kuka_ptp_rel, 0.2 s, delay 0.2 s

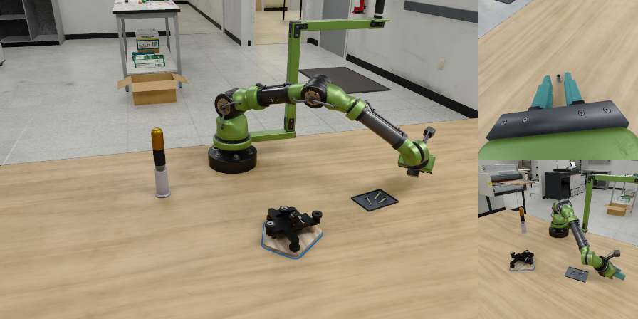R joints -39 67 18 57 23 75 46, 259 546 808, -59 58 -56, 70 71 0, 26. Camera 1237 -277 1404, -87 21 -45, 24 97 0

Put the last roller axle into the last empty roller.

PTP_REL {A1 -0.97, A2 1.41, A3 0.12, A4 -0.73, A5 0.63, A6 -1.33, A7 0.26}
